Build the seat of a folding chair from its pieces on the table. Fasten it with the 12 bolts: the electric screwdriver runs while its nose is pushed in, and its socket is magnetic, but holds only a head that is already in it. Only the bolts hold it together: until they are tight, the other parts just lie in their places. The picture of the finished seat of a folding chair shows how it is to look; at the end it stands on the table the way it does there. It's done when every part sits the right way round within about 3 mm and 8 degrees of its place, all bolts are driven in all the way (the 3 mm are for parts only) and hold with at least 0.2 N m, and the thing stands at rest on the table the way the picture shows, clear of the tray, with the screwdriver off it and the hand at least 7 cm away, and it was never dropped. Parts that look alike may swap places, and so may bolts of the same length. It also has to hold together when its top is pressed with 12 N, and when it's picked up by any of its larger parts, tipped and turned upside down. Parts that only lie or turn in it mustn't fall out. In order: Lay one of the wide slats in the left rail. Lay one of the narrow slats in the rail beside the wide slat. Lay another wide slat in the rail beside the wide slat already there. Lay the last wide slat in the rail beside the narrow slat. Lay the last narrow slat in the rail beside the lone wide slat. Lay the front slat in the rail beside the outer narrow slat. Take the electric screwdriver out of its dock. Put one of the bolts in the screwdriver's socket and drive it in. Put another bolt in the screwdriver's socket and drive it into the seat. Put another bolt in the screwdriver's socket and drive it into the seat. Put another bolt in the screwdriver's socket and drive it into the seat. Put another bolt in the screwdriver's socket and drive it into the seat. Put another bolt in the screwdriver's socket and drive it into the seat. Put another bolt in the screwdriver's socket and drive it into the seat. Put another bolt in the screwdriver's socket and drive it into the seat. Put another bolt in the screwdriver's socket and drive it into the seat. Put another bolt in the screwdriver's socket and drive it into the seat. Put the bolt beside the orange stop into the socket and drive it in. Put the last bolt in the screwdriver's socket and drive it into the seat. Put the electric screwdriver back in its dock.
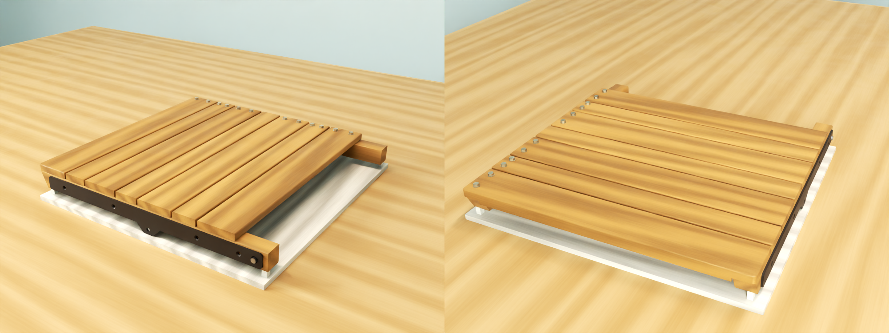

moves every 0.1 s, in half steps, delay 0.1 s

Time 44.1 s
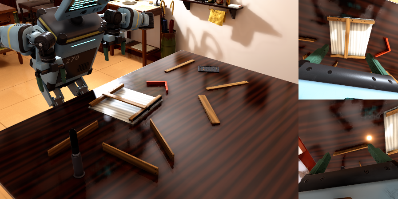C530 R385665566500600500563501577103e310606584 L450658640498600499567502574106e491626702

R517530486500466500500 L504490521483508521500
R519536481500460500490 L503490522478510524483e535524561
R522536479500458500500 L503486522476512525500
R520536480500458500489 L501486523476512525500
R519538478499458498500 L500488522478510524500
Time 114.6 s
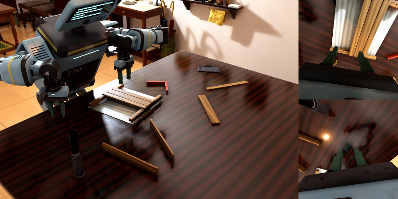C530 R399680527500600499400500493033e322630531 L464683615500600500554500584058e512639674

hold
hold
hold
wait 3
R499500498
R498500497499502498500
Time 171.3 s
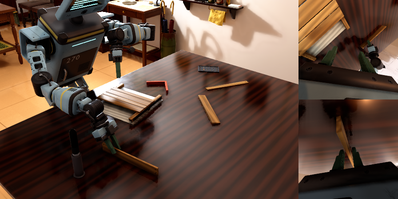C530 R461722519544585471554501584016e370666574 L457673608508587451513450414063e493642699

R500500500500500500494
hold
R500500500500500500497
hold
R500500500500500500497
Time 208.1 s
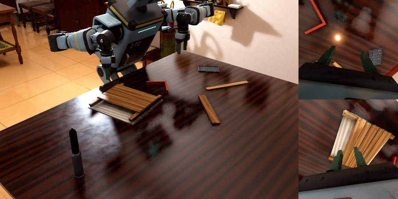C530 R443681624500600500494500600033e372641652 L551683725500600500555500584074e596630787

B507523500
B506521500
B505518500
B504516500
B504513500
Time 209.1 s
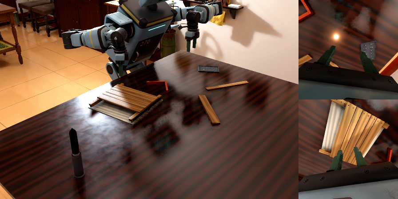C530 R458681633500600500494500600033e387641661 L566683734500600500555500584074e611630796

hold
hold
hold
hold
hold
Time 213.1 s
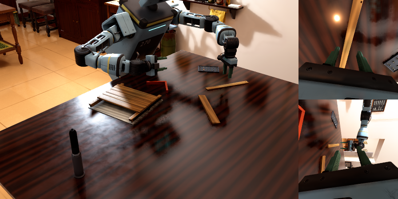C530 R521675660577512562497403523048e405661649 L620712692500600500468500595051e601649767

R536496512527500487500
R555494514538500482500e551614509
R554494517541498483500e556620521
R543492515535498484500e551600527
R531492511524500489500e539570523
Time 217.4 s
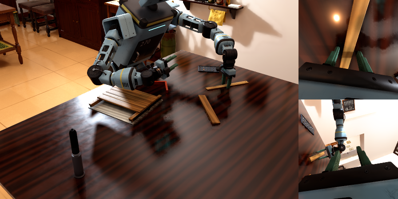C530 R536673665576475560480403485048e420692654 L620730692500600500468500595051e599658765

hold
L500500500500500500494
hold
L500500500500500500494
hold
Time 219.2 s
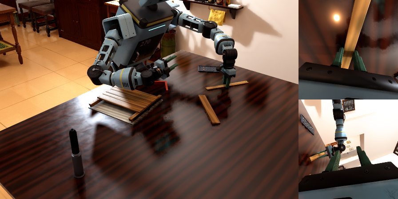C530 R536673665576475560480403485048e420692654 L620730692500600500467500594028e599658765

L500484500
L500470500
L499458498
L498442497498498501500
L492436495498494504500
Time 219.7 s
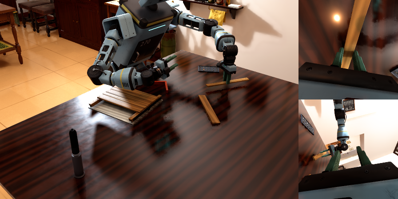C530 R536673665576475560480403485048e420692654 L620720692500600499467501594028e600653766

L486440490495488508500
L480452487495484510500
L475466483493478514500
L468476480490472518500
L466480481490470518500
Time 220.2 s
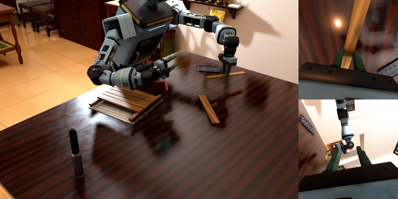C530 R536673665576475560480403485048e420692654 L615709689491599493453502588028e601649767

L467480483491470520500
L467480483491470520500
L467478483494472520500
L465474482494472520500
L465474482494472523500
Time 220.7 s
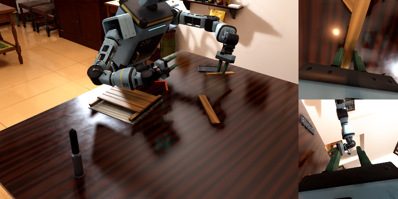C530 R536673665576475560480403485048e420692654 L606703684476595481430497572028e603649769

L466476481495472525500
L468478480496472524500
L467476483498474523500
L469476485499476524500
L467476486499474524500
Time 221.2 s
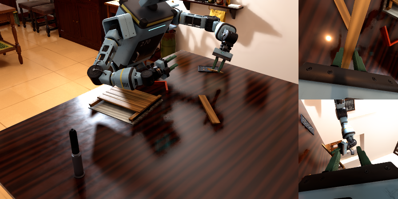C530 R536673665576475560480403485048e420692654 L597697679463588470416482552028e604650771

L466478484500474526500
L469478485500476526500
L472478482500478526500
L470476484501478528500
L466476481502478529500e501504502
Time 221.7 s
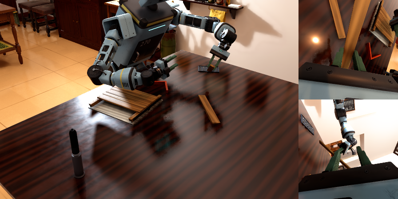C530 R536673665576475560480403485048e420692654 L588690675450577460414461532028e604653772

L466476481502478529500
L466474481502478529500
L467476483505480530500
L469478482505482530500
L468474480505482530500
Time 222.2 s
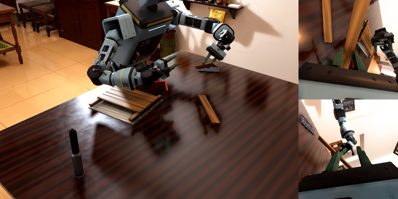C530 R536673665576475560480403485048e420692654 L579684670439563452424437513028e604655772

L468472480506482532500
L466470481507484533500
L466470481507486533500
L467472483506486532500
L470474484508486531500
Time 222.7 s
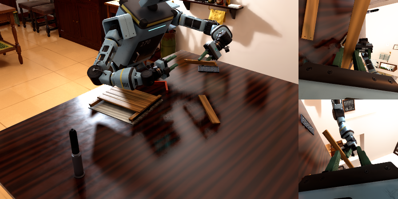C530 R536673665576475560480403485048e420692654 L570676664431547445445416498028e603658771

L470476484509488532500
L471476481509490532500
L475478483507490529500
L478482488506492524500
L486488493505496518500
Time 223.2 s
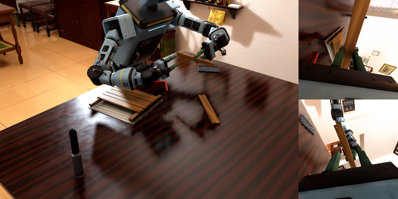C530 R536673665576475560480403485048e420692654 L562669659426530440474405485028e601662769

L491492497502498511500
L497496499501498504500
L500498500
hold
hold
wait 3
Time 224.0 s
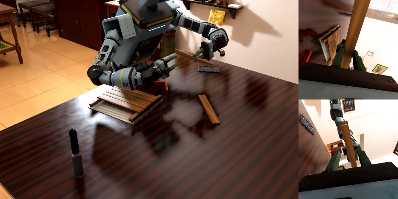C530 R536673665576475560480403485048e420692654 L561668659425527440478404484028e601663768

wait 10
R501500502
R503496505e505508508
R510494512
R520492520e521524510
R528490525499500498500e531532511
R532486527e537530509
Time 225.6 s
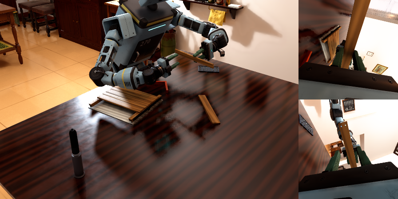C530 R539671668576475560480403485048e423695655 L561668659425527440479404484028e600662768

R532486527e537526509
R530490524e535524510
R525492520e530520509
R517494515
R511496510e513510506
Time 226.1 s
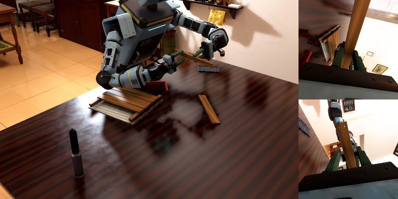C530 R547668675575474561479403486048e432702658 L561668659425527440478404484028e600662768

R506498506
hold
hold
R500500500500500500495
hold
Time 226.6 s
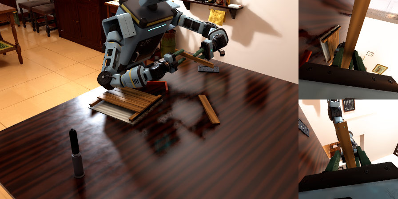C530 R548668676576475560479403486048e434703659 L561668659425527440478404484028e600662768

R500500500500500500495
hold
R500500500500500500495
hold
R499500498500500500495
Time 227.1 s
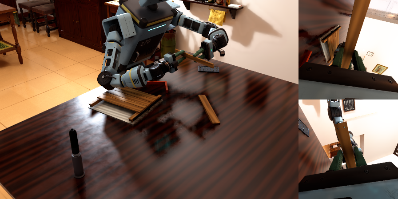C530 R548668676576475560479403486034e434703659 L561668659425527440478404484028e601662768

hold
R500500500500500500495
R500500500
hold
hold
R500500500500500500495
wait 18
L500500500500500500526
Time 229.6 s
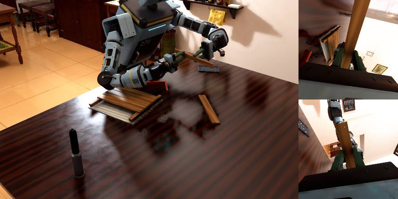C530 R548668676576475560479403486028e433703659 L561668659425527440479404484028e601662768

hold
hold
hold
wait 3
L501500502
L505500504
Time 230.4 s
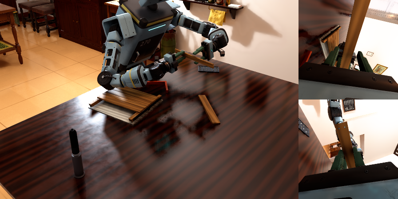C530 R548668676576475560479403486028e433703659 L561668659425527440479404484054e601662768

L514496510
L524492518
L535486528
L545484535
R497500499 L552486547502502496500
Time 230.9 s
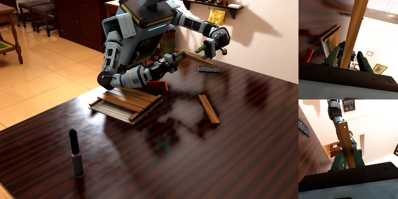C530 R548668676576475560479403486028e433703659 L566667663425527440479404484054e603662772

R494502499498500501500 L556492561503502491500
R487504494493498504500 L552498573505502482500
R476508489491498508500 L542506583507504474500
R460514483486500511500 L536512589508508468500
R444520477482500516500 L537518590510508465500
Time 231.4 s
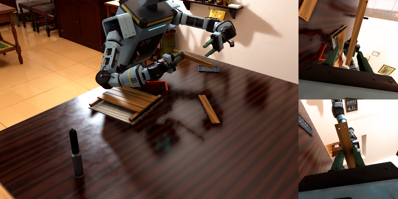C530 R544669674576481562484402490028e427699657 L580666683429541443463409481054e612656792

R434522472479498519500 L537516590510508465500
R424526468475498521500e423426484 L533514588511510466500
R418528465473498525500 L533514588511512466500e510464563
R417528464473496525500 L534518592511512466500
R418526465475496524500e438422504 L537518593513512465500
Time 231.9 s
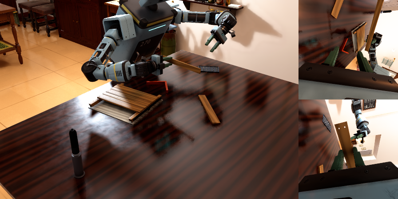C530 R526676666577507563501401510028e410683653 L589670705441565452437425477054e615648806

R419524467475496524500e445430514 L537516590514512467500
R419526467475496524500e454456521 L535516587514512470500
R417526464473496525500e460480523 L535514587514512470500
R414526460473496525500 L537514590515514469500
R411526458473494525500 L541516595515516469500
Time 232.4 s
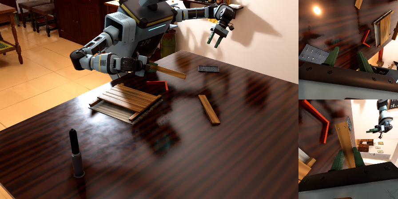C530 R504682657570539560522409534028e396669657 L599674730459585467416451477054e614642823

R411528458474494526500 L542518597518516469500
R416528462474496526500 L542518597518516469500
R418526462476496525500 L538516595518516469500
R416526462476494525500e481494519 L534514590519516471500
R412526460474494526500 L531510580519514474500
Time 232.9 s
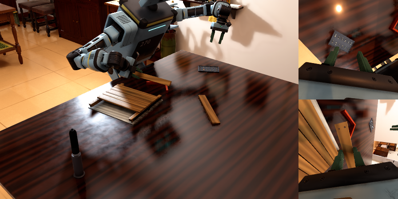C530 R481689646555567550539427555028e390672663 L609679756482597485403480485054e611641839

R409528459473494527500 L528508568516512477500
R405530457474494526500 L521508551513510484500
R402526456474494526500e477488520 L515504533508506490500
R404526455475494528500e474472519 L508502519504502495500e495498510
R407526456475492528500e476470518 L503500508503502498500
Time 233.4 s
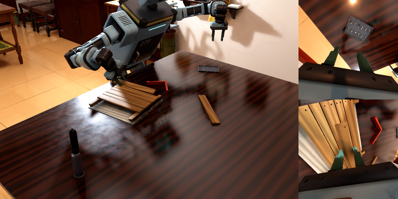C530 R456696635534588534550453573028e385671669 L616681772500600499400500494054e607641848

R415530457477492527500e477474520
R427540464479494523500e480480520 L500502500500500500500
R442546473483496518500 L500498500
R461552485490498511500
R480552491494500506500
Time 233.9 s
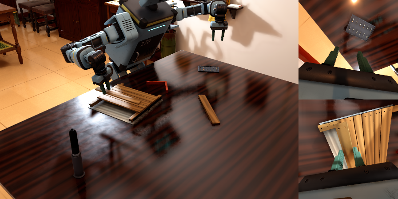C530 R436705625511598517553480583028e380665674 L616681773501600500400501495054e607641848

R491546497
R497536499
R501524502
R501514502
hold
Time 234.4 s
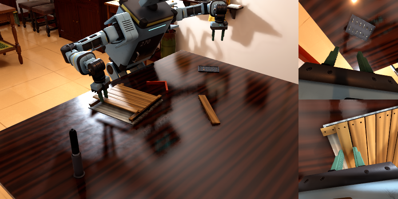C530 R433717624509599515553483583028e379667676 L616681773501600500400501495054e607641848

hold
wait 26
R500502500
hold
R498504501502498499500
R501506502
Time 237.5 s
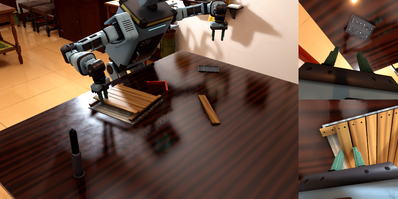C530 R433717624509598515553483583028e379667676 L616681773501600500400501495054e607641848

R501508502
R501508502501500502500
R501508502
R500506500
hold
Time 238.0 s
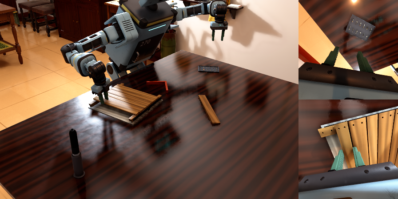C530 R433719624508598516552482583028e379667675 L616681773501600500400501495054e607641848

R498502501
R500502500
hold
hold
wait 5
R500500500500500500514
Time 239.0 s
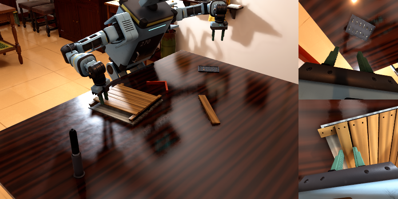C530 R433720624508598516552482583028e379667676 L616681773501600500400501495054e607641848

R500500500500500500506
hold
hold
hold
R499496498
R501488497e501490497
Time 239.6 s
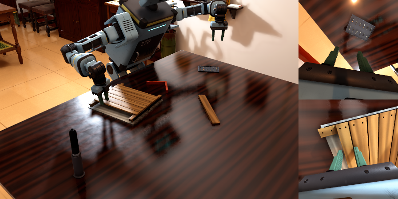C530 R433719624508598516552482583034e379667676 L616681773501600500400501495054e607641848

R502474499498500501500
R503458501495500503508
R505438504493500504500
R507420503490500507513
R503410501488500508500e501482490
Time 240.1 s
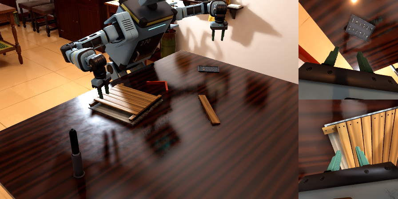C530 R434708625506599512553487584048e379665675 L616681773501600500400501495054e607640848

R499408498488500508509e498466489
R499414498488498508500e498458487
R501428497490498507500e500460488
R502452499493500504500e500470493
R501472497
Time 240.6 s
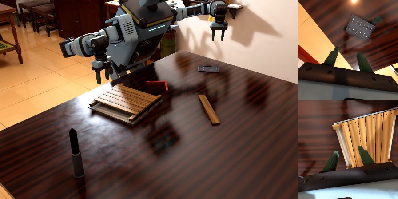C530 R434685624500600500553500585058e379656672 L616680773501600499400501495054e607641848

R500490500
R500498500500500500500
hold
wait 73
B500499500
B500495500
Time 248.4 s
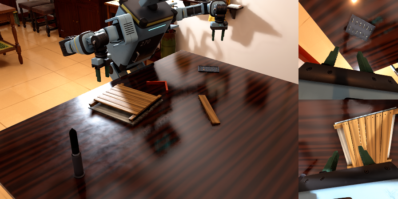C530 R434684624499600500553500585058e379655672 L616681773501600500400501495054e607641848

B500491500
B500488500
B500484500
B500480500
B500477500
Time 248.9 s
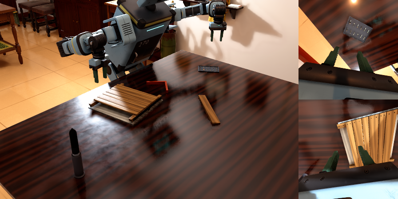C530 R430684620499600500553501585058e374655666 L612681769501600499400501495054e602641843

B500474500
B500472500
B500469501
B500467501
B500465500
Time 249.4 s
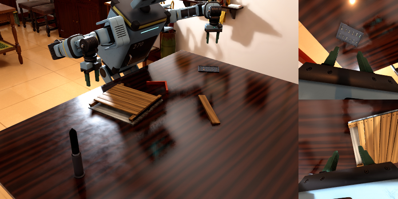C530 R421684609499600500553501585058e366655657 L603681759501600499400501495054e594641834

B500464500
B500462500
B500462500
B500462500
B500462501
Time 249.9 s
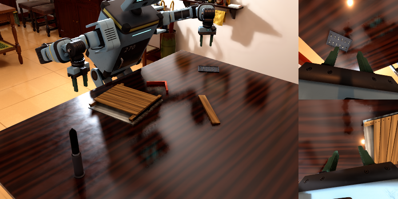C530 R406684593499600500553500585058e350655639 L588681742501600500400501495054e578641816

B500462501
B500463500
B500464500
B500466500
B500468500
